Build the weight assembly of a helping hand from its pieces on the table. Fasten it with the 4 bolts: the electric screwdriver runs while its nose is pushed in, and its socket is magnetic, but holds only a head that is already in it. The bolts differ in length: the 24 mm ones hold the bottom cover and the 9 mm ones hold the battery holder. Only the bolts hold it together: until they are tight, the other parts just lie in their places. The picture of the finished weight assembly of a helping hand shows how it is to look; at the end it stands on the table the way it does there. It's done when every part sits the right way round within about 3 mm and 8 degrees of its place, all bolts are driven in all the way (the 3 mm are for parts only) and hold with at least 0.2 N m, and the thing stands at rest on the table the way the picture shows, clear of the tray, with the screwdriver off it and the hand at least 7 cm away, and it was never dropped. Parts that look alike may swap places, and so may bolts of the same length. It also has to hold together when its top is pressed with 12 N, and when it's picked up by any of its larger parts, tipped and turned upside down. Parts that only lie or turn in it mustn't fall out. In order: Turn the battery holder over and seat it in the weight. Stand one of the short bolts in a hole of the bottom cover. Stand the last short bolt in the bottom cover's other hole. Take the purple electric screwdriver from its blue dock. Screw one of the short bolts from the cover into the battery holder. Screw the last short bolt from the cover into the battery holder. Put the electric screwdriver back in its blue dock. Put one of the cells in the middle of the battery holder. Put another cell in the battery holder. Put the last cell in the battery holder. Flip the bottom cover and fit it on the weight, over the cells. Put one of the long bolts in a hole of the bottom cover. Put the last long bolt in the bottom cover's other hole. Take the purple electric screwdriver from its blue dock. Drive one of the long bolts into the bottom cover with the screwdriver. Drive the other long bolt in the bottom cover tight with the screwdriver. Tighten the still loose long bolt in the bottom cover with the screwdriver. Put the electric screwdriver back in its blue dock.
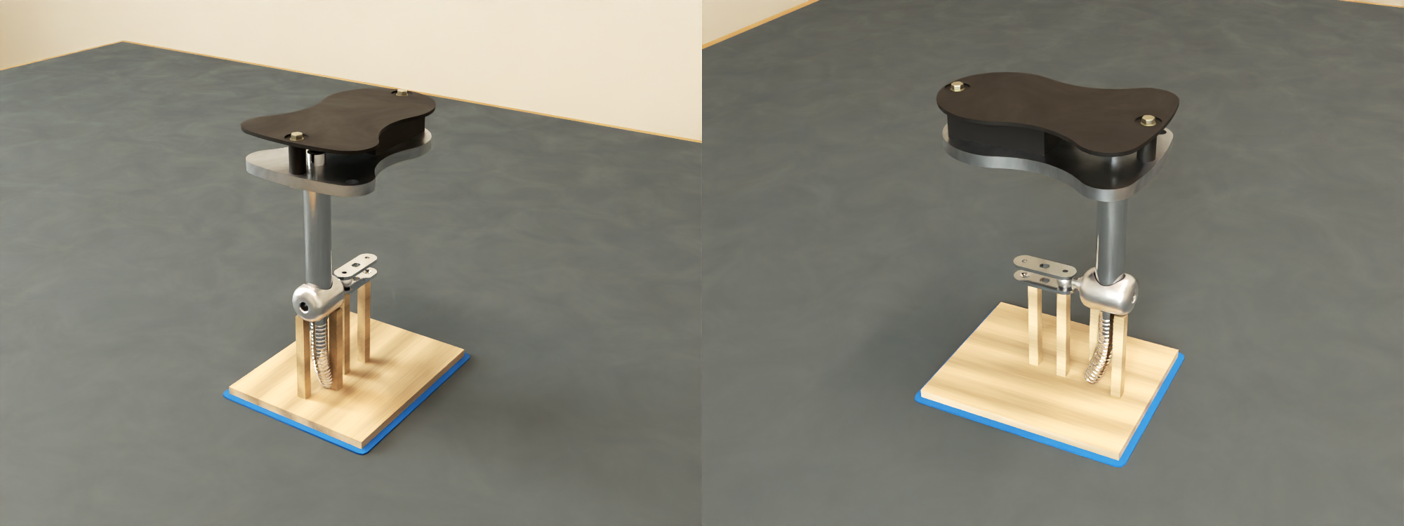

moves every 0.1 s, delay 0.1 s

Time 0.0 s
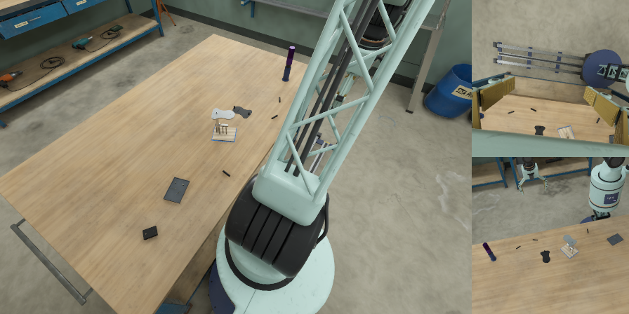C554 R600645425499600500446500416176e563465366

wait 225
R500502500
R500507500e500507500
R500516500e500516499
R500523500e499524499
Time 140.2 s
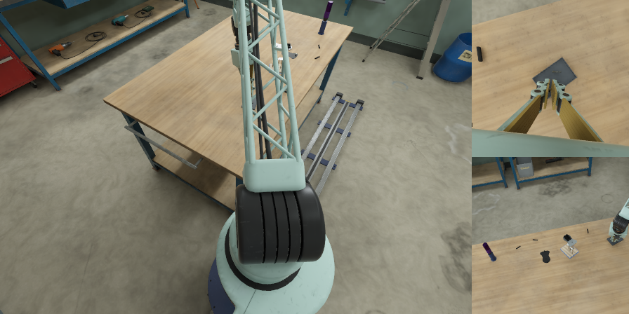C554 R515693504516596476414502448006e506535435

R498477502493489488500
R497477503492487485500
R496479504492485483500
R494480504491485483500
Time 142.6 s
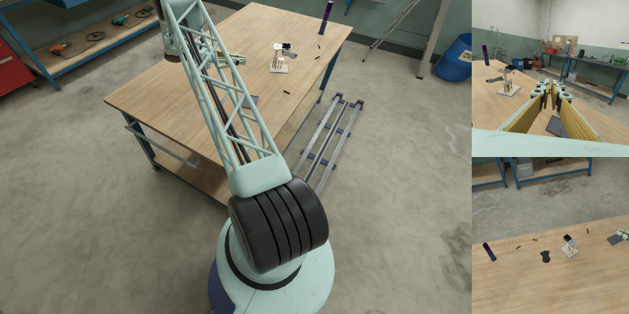C554 R502652514598518506506501400006e452554430

B500499500
B500495500
B500489500
B499481500
B499474500
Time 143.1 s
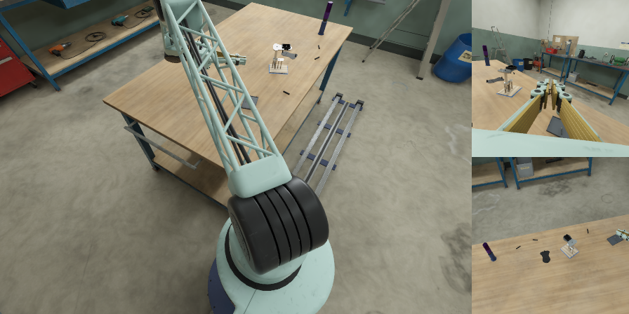C554 R502652514598518507507501400006e452554430

R500500500 B500467500
R499501501499500500500 B500461500
B499455500
B499449500
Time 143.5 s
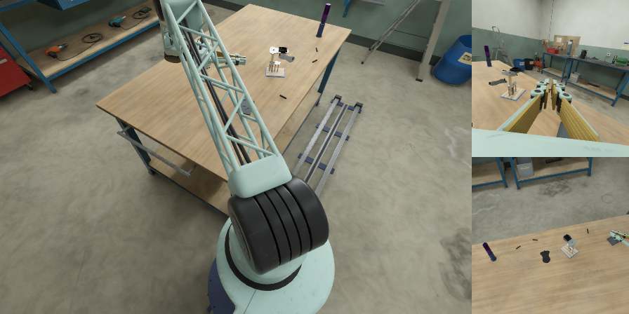C554 R502652514598518507507500400006e452554430

B500444500
R500500500 B500439500
B499436499
B499433499
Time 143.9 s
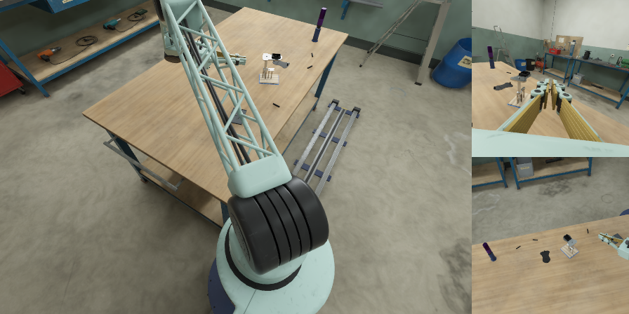C554 R502652514598518507507500400006e452554430

B499431500
B499430500
B500429500
B500429500
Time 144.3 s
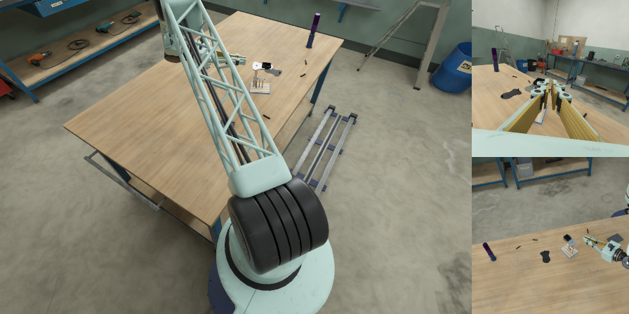C554 R502652514598518507507500400006e452555430

B499430500
B499432499
B500434500
B500436500
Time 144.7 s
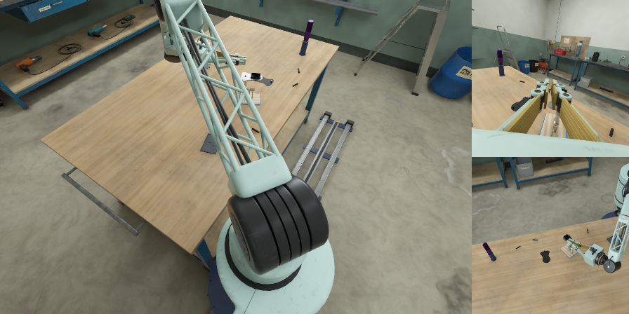C554 R502652514598518506507500400006e452554430

B499440500
B499445500
B500451500
B500457500
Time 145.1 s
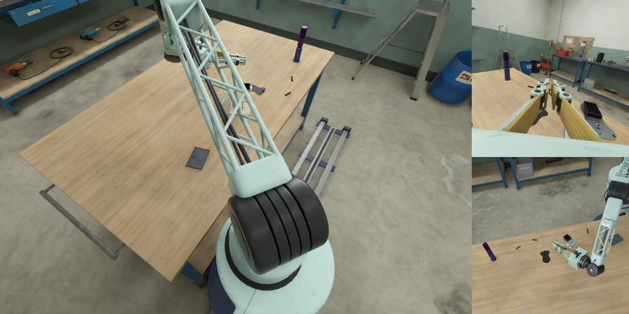C554 R502652514598518506506500400006e452555430

B499462500
B499468499
B500475500
B500483500
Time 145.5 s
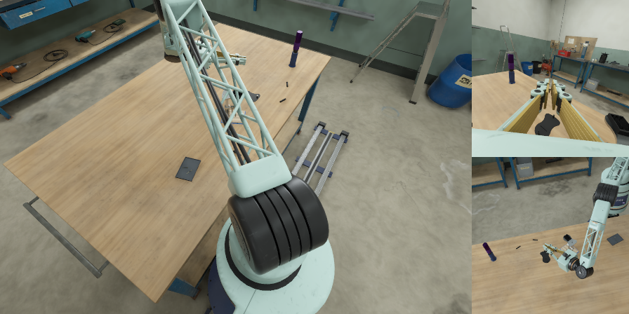C554 R502652514598518506506500400006e452555430

B500490500
hold
hold
hold
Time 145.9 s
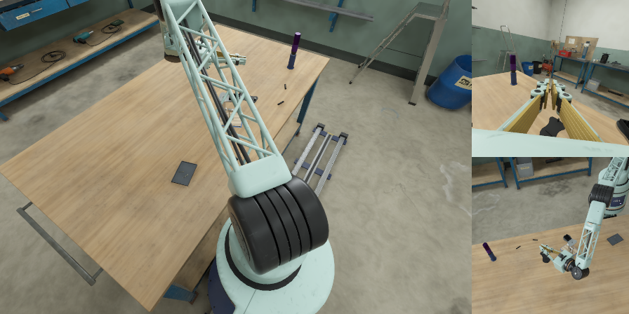C554 R502652514598518506506500400006e452555430

hold
hold
hold
hold
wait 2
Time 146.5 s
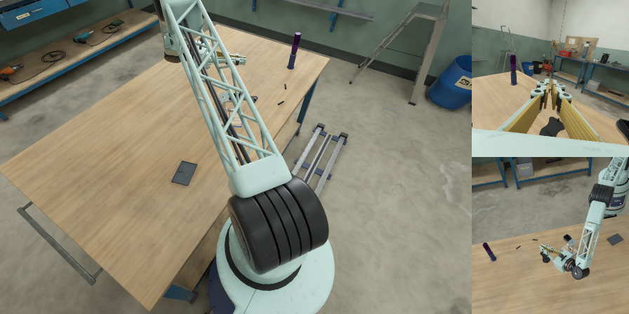C554 R502652514598518506507500400006e452555430

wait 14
R500501500
R499507499
R497515498
R496524497
R496529497
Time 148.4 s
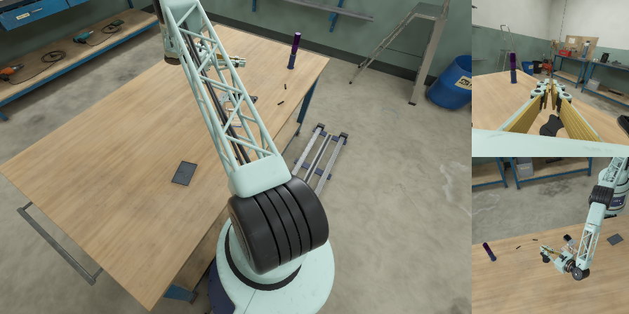C554 R501656514598518506506500400006e451557430

R497528498501499500500
R498523499
R499513499
hold
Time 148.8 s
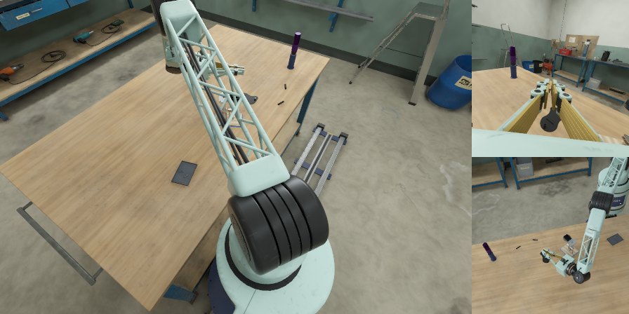C554 R500666513598518507507501400006e450566432

hold
hold
hold
hold
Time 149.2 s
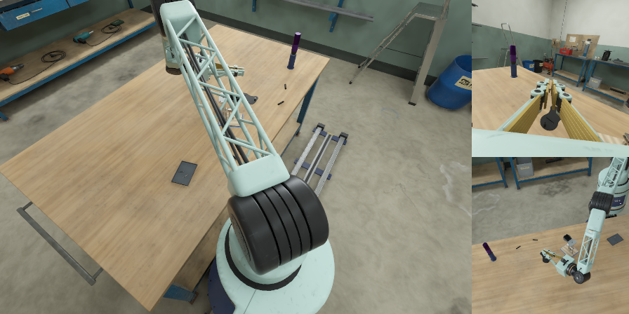C554 R500667513598518507507501400006e449566432

hold
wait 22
R499504500500499500500
R499510499500496500500
R499517499500492500500
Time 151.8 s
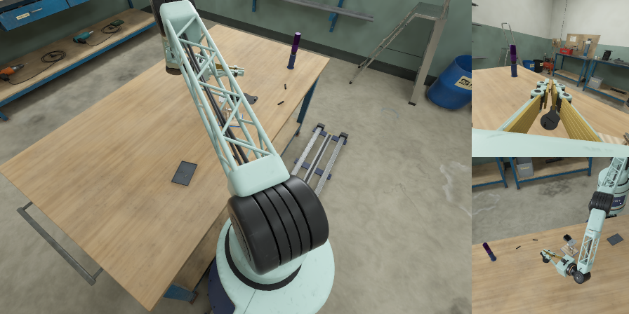C554 R500668513598518508508501400006e449566432

R498521498500489500500
R497526497500487500500
R497531497499485501500
R497532497499484501500
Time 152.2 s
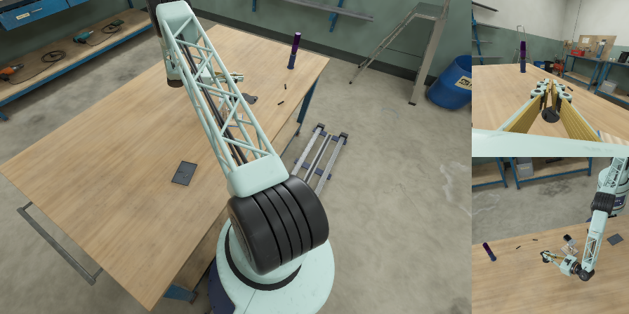C554 R499678512596517524524501403006e447566431

R497529497500485501500
R497525497500488501500
R498520499499490502500
R499514500499493502500
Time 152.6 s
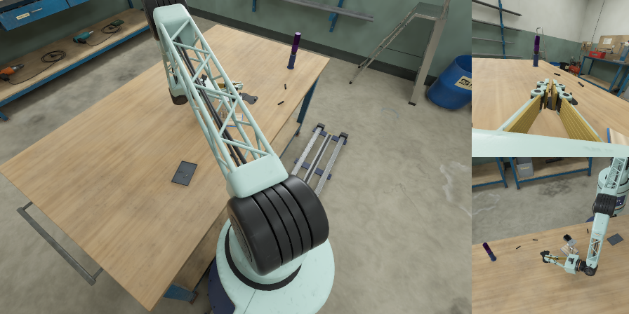C554 R498688511590517541542500409006e444568430

R500506500
hold
hold
hold
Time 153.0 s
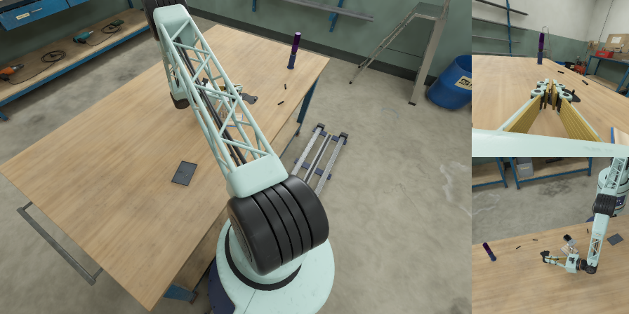C554 R497692511587518547547500412006e444568430

hold
hold
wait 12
R500501500
R500502500
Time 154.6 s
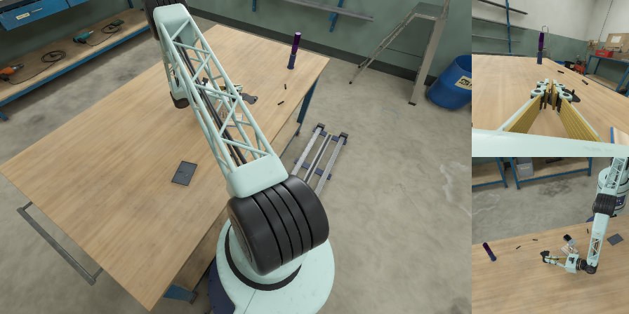C554 R497692511587519546547500412006e444568430

R500503500
R500503500
R500503500
R500503500
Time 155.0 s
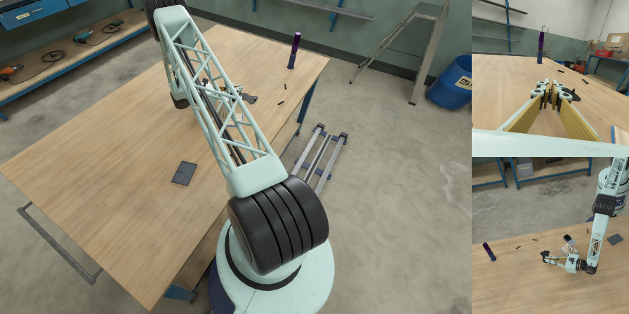C554 R497693511587518546547500412006e444569430

R500503499
R500503499
hold
R500502500
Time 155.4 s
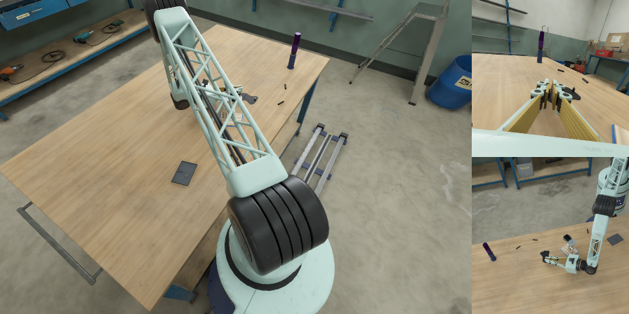C554 R497694511587518546547500412006e444570430

R500502500
R500502500
R500502500
hold
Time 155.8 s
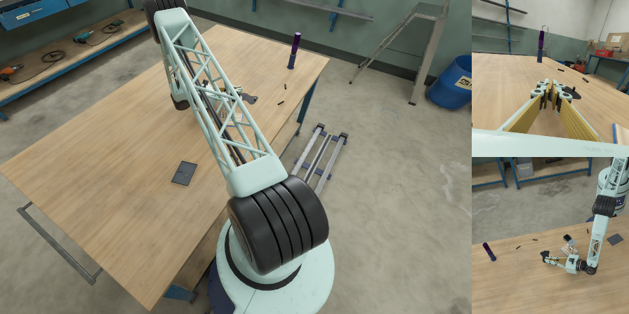C554 R497695511587518546547500412006e444570430

R500502500
hold
R500502500
hold
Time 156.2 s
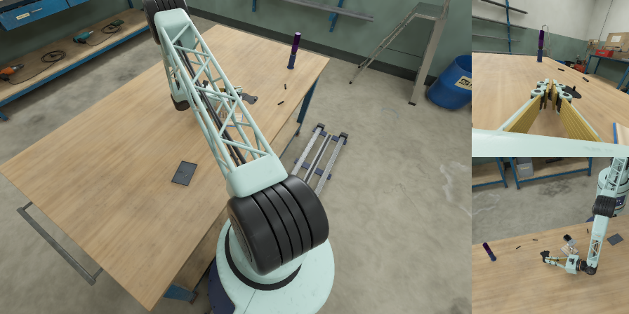C554 R497695510587518546547500412006e444571430

hold
hold
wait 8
R499500500500500500510
hold
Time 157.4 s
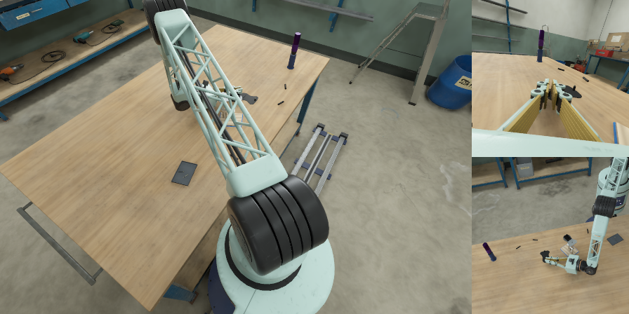C554 R497696511587519546547500412006e444571430

hold
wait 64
R501499500
R501493500
R502486501
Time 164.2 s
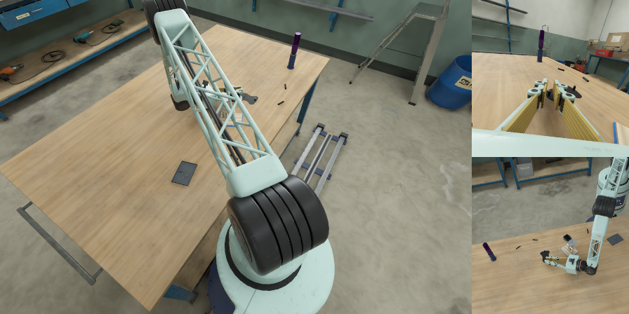C554 R497695510587518546547500412016e444571430

R505478505
R511474509500500500540
R518470514500501500540
R525471517500501500540
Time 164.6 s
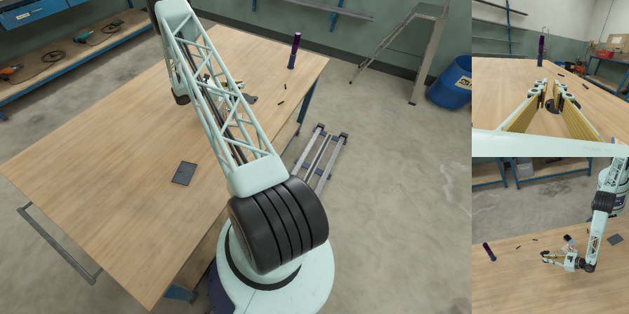C554 R500686513586519547548500412016e446564430

R531474522500500500540
R535478525500500499540
R538481527
R539484528501499499500
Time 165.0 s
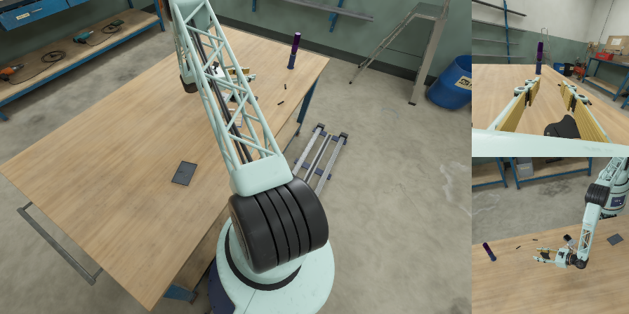C554 R513676522587519545546500411066e457556433

R539486529501497499500
R539488530501496499500
R539490531502494498500
R539491531503492498500
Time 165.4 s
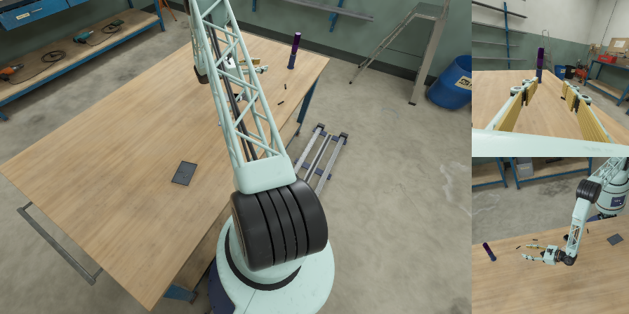C554 R530670535586517547548500412070e471554436

R539492530503491497500
R539492530503490496500
R537496530503489496500
R536498530503488496500
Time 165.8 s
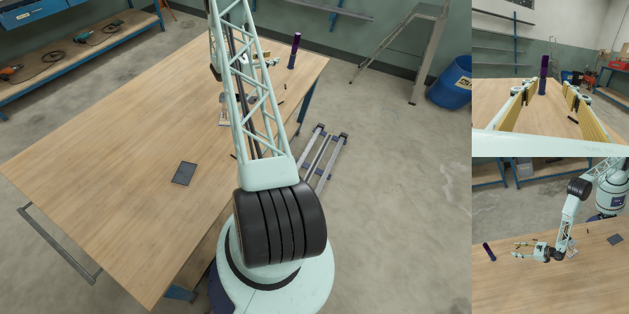C554 R546666547582512557557501418070e486555440

R536499530503488496500
R536500530504489496500
R534503529503489497500
R530506527503490497500
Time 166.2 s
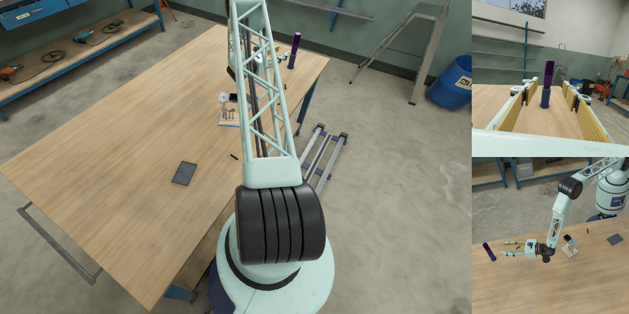C554 R561666560574505567567501426070e501559443

R525506522502491497500
R517506516502493498500
R508503507
R501503502
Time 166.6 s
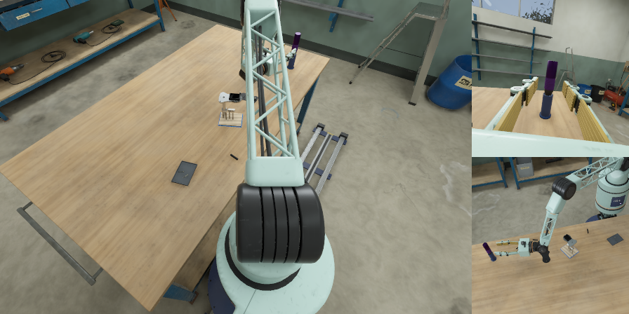C554 R571668568568501573573501432070e513566445

hold
hold
hold
hold
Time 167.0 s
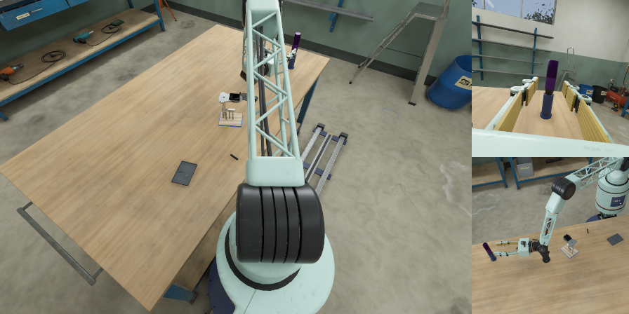C554 R571668568567501574574501433070e514566445

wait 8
R501500501
R505502505
R510503510
R516505514
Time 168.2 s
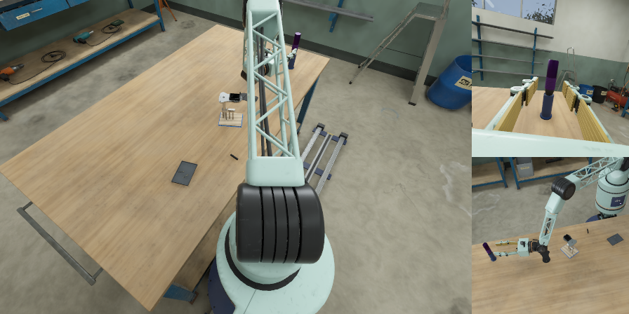C554 R572669570567501574574501433070e515567445

R519504517500499500500
R520503518
R518501519
R516500517
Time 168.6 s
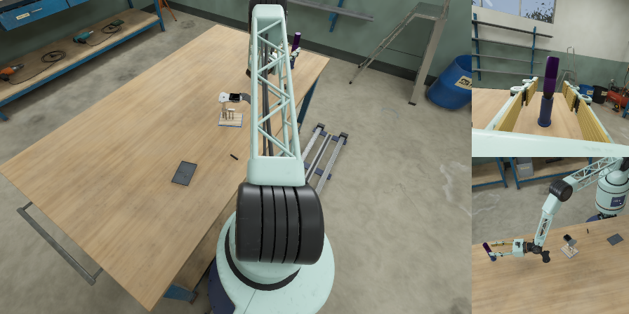C554 R580670577568501574574501432070e520573446

R514501514
R510501510
R506499507
hold
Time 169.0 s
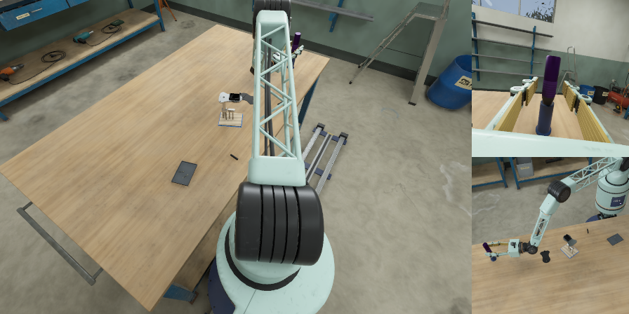C554 R585670582567501574574501433070e524577446

R501499501
hold
R500500500500500500460
R500500500500500500460
